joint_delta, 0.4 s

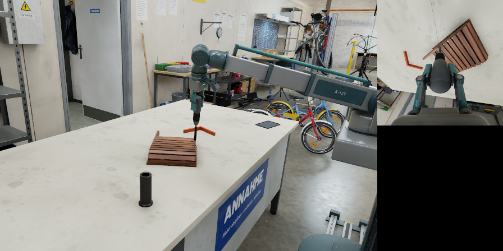R joints -35 102 151 151 -16 -102 38, 694 375 248, 14 -23 -96, 13 97 -21, 36. Torso joints 580. Base. Camera 84 1383 540, 51 -80 -31, -83 -55 4

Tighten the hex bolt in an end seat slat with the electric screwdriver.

R503498499499503503497490 B500500500
